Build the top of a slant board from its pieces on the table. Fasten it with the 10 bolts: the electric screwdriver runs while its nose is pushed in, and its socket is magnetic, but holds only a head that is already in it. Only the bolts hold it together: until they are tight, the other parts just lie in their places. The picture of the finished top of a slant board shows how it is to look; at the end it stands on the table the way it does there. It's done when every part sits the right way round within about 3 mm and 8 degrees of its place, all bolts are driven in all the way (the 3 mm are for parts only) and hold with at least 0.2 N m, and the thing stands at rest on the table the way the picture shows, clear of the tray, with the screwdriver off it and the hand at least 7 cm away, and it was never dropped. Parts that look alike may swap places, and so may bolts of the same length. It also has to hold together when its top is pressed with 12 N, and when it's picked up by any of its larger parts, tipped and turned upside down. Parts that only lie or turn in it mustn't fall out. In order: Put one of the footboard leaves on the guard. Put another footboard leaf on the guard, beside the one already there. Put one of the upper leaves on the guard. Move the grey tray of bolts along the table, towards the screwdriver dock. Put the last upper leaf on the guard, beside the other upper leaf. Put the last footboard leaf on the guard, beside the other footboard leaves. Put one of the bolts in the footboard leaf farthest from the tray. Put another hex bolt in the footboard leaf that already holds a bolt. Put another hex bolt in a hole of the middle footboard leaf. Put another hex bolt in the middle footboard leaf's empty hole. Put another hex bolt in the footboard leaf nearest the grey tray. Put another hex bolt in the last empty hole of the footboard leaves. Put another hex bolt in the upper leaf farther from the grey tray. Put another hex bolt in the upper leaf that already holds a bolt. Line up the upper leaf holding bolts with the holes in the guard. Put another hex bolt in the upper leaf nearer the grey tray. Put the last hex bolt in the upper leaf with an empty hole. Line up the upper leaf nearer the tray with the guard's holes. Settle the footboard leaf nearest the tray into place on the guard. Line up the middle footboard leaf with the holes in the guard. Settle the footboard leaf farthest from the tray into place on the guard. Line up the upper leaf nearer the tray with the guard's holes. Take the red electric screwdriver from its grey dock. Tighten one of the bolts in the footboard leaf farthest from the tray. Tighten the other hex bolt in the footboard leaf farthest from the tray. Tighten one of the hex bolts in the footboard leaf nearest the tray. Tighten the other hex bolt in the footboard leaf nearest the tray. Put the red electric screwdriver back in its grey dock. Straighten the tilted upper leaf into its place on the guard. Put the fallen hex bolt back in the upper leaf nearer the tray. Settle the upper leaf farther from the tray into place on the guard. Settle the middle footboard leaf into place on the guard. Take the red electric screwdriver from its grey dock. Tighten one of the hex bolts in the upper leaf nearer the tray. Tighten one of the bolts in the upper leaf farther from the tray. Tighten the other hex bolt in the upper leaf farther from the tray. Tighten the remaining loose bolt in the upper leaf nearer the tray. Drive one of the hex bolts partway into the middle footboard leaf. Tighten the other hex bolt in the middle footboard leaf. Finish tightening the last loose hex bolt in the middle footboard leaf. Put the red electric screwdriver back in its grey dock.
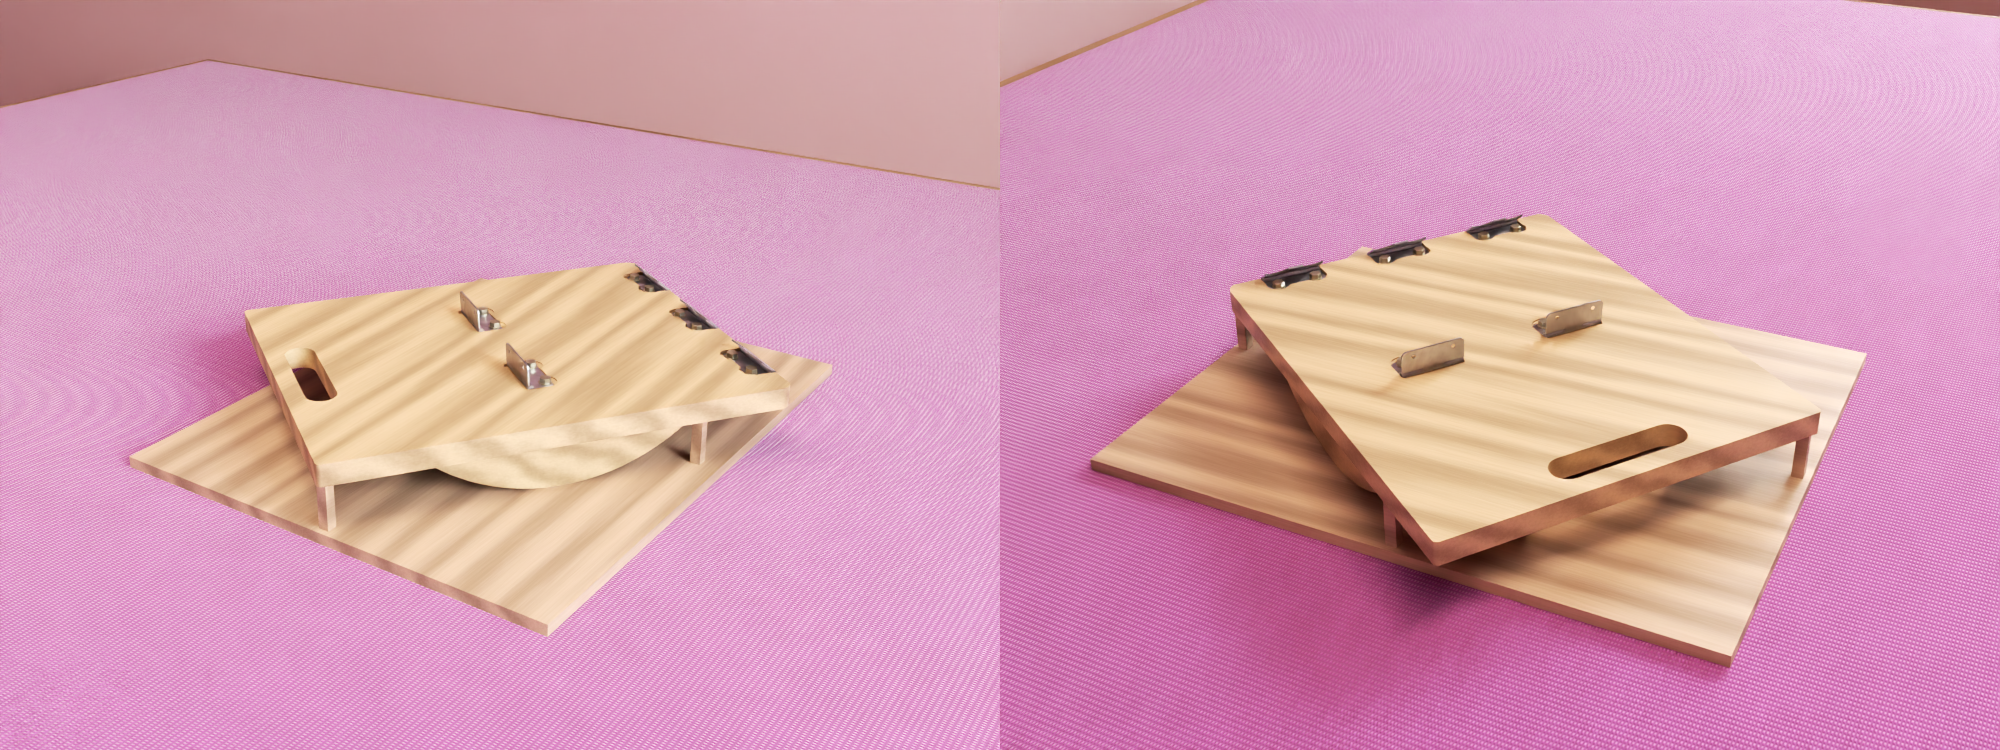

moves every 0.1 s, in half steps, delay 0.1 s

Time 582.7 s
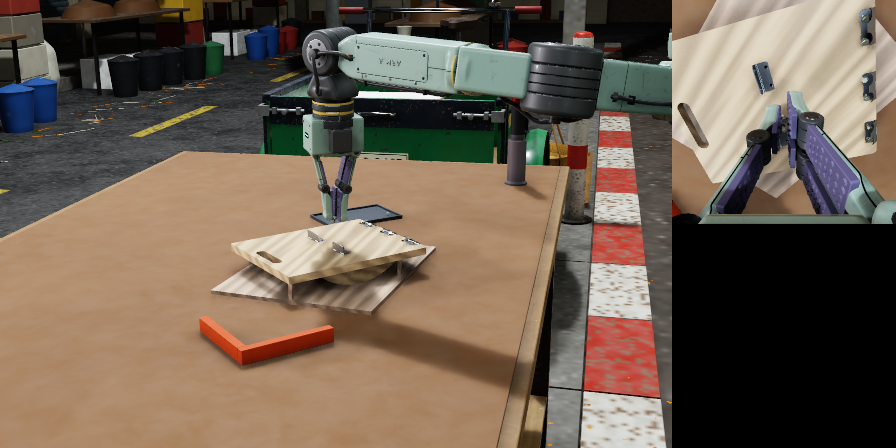C516 R495596602499600503597500523006e569540548

R519504462497584500500
R517502461497580500500
R516504465497576500500
R513510470497566500500
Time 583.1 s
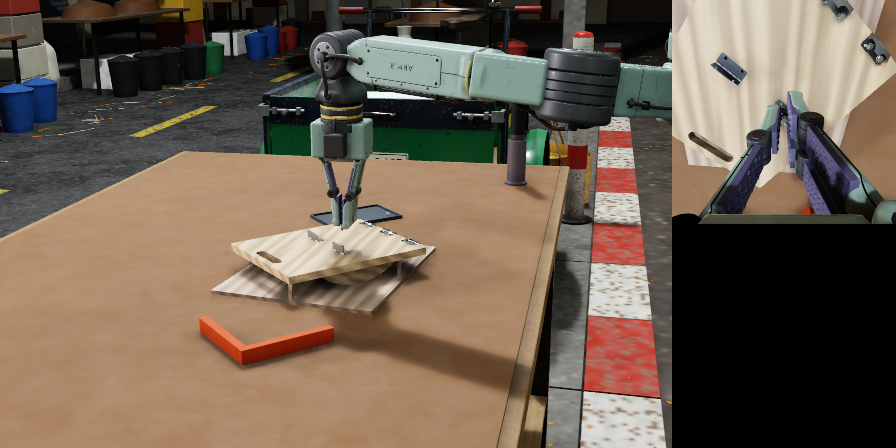C516 R499596594500600501594500465006e573541543

R512518478497552500500
R507526487497528500500
R501528496499510501500
R500518500
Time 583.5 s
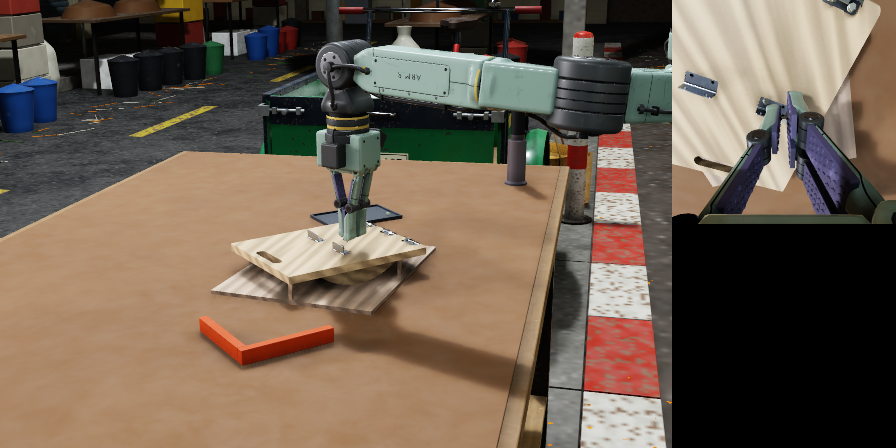C516 R501601590500600499578499438006e575543540

hold
hold
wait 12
R500504500
R500508500
